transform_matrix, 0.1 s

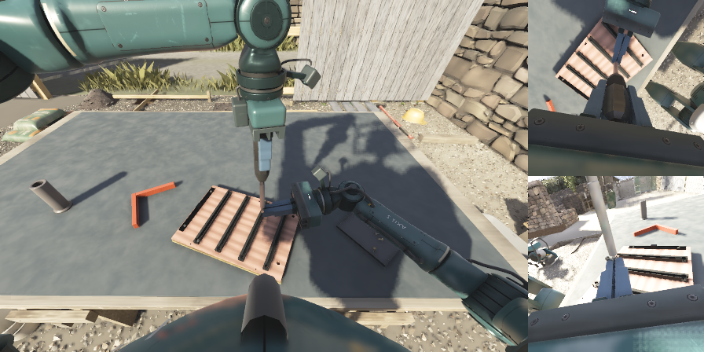R 411 -6 111, -14 99 -10, 99 14 0, 2. L 410 3 276, 0 -1 -100, -98 -21 0, 30. Base. Head 0 43. Camera 112 0 505, 73 0 -68, 0 -100 0
right matrix: -0.014 0.991 -0.136 0.411 0.104 0.137 0.985 -0.006 0.994 -0.001 -0.105 0.111; gripper: 0.002
left matrix: 0.207 -0.978 0.000 0.410 -0.978 -0.207 -0.008 0.003 0.008 0.002 -1.000 0.276; gripper: 0.030
base: 0.000 0.000 0.000
head: 0.002 0.749

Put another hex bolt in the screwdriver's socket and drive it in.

right gripper: 0.000
left matrix: 0.207 -0.978 0.000 0.409 -0.978 -0.207 -0.009 0.004 0.008 0.002 -1.000 0.274; gripper: 0.000
head: 0.000 0.749
